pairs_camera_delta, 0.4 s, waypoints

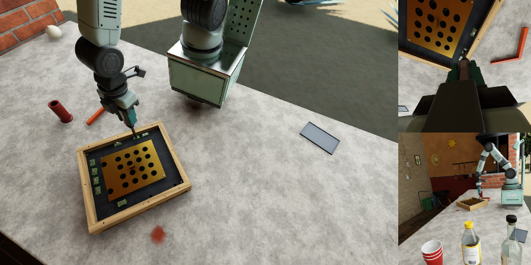R -230 -46 579, -7 54 84, -88 -42 20, 29. Camera 644, 6 -54 -84

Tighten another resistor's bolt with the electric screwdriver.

position x=+0 y=-3 z=-4 rotation rx=-0.2 ry=+0.0 rz=+0.1 grip=-29
